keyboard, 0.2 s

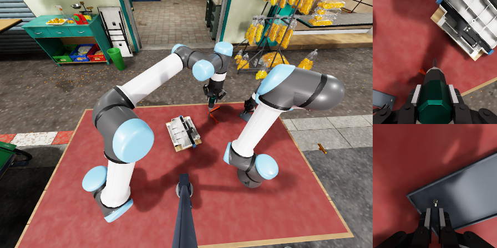R 506 812 681, -14 99 -4, 26 0 -96, 8. L 157 533 542, 1 100 -2, -90 1 44, 33. Camera 852, 0 83 56, 100 0 0

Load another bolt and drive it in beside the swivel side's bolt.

R> q1 L> x33
